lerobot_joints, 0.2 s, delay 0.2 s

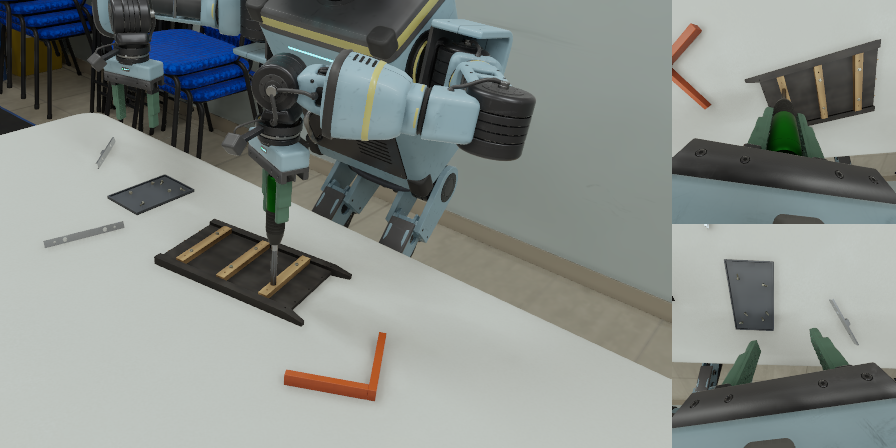R joints 121 69 -82 130 -85 96 -134, 393 -298 903, -1 0 -100, 26 -97 -1, 70. L joints 130 42 -91 106 97 -93 45, 500 187 924, 0 0 -100, -34 -94 0, 31. Torso joints 343. Base. Camera 1222 830 1461, -70 -51 -50, -62 78 8
{"right_j1.pos": 120.8, "right_j2.pos": 69.0, "right_j3.pos": -81.7, "right_j4.pos": 130.3, "right_j5.pos": -85.0, "right_j6.pos": 95.7, "right_j7.pos": -133.5, "right_grip.pos": 63, "left_j1.pos": 129.8, "left_j2.pos": 41.7, "left_j3.pos": -90.6, "left_j4.pos": 105.9, "left_j5.pos": 97.2, "left_j6.pos": -93.0, "left_j7.pos": 44.7, "left_grip.pos": 28, "t1.pos": 342.5, "forward.pos": 0.0, "left.pos": 0.0, "turn_left.pos": 0.0}

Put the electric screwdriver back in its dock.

{"right_j1.pos": 120.8, "right_j2.pos": 69.0, "right_j3.pos": -81.7, "right_j4.pos": 130.3, "right_j5.pos": -85.0, "right_j6.pos": 95.7, "right_j7.pos": -133.5, "right_grip.pos": 63, "left_j1.pos": 128.1, "left_j2.pos": 37.6, "left_j3.pos": -90.0, "left_j4.pos": 92.7, "left_j5.pos": 103.3, "left_j6.pos": -97.5, "left_j7.pos": 36.4, "left_grip.pos": 0, "t1.pos": 342.6, "forward.pos": 0.0, "left.pos": 0.0, "turn_left.pos": 0.0}
